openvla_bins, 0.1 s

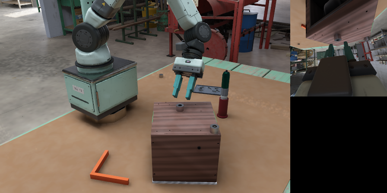R 121 -7 888, -27 94 -22, 89 16 -42, 34. Camera 634, -4 -89 -45

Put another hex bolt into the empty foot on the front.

135 120 142 139 134 125 29
